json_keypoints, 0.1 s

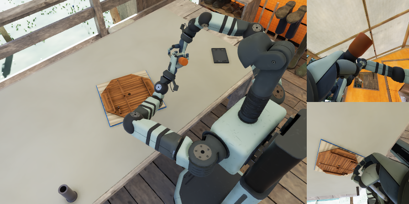R 587 -120 214, 49 82 -29, -48 -3 -88, 0, tips 15 32 90, 16 44 91, 6 37 58, -8 34 52. L 437 -112 306, -36 -92 17, -54 5 -84, 0, tips 29 -53 87, 17 -31 58, 4 -30 57, -8 -28 52. Base. Camera -74 531 994, 48 -39 -79, -66 -75 -4
{"right": {"points": [528.6, -218.1, 249.7, 592.1, -119.3, 223.2, 582.6, -119.9, 205.6], "thumb": [14.7, 32.4, 90.4], "index": [15.9, 43.5, 91.5], "middle": [5.6, 37.0, 58.2], "ring": [-8.3, 34.5, 51.7]}, "left": {"points": [479.8, -1.3, 285.6, 431.5, -111.0, 297.6, 442.2, -112.0, 314.5], "thumb": [29.3, -53.4, 86.7], "index": [16.9, -30.8, 58.5], "middle": [4.2, -30.2, 57.5], "ring": [-8.0, -27.9, 51.9]}, "base": [0.0, 0.0, 0.000]}

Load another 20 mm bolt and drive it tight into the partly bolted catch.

{"right": {"points": [528.1, -217.9, 250.1, 591.6, -119.1, 223.7, 582.1, -119.7, 206.1], "thumb": [15.1, 34.4, 89.7], "index": [15.9, 41.8, 90.6], "middle": [5.6, 36.7, 57.8], "ring": [-8.3, 34.4, 51.0]}, "left": {"points": [484.1, -3.0, 283.8, 435.8, -112.7, 295.6, 446.9, -113.8, 312.9], "thumb": [28.4, -55.4, 85.2], "index": [17.6, -38.6, 48.3], "middle": [4.9, -39.2, 47.4], "ring": [-8.9, -38.0, 44.1]}, "base": [0.0, 0.0, 0.001]}
